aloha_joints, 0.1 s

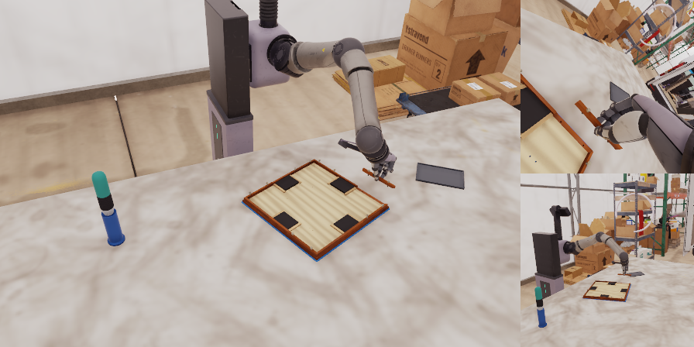R joints 150 57 -91 66 -117 87 43, 152 -625 93, 1 0 -100, 94 35 1, 1, tips 13 32 105, 20 46 105, 5 46 106, -8 35 48. Torso joints 664. Base. Camera -543 -1483 914, 28 74 -61, 93 -36 0
[2.622, 0.998, -1.581, 1.159, -2.050, 1.526, 0.745, 0.02, 0.013, 0.032, 0.105, 0.020, 0.046, 0.105, 0.005, 0.046, 0.106, -0.008, 0.035, 0.048, 0.664, 0.000, 0.000, 0.000]

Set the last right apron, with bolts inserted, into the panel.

[2.622, 1.011, -1.581, 1.151, -2.049, 1.524, 0.740, 0.00, 0.014, 0.041, 0.102, 0.019, 0.041, 0.103, 0.005, 0.042, 0.104, -0.008, 0.035, 0.049, 0.664, 0.000, 0.000, 0.000]
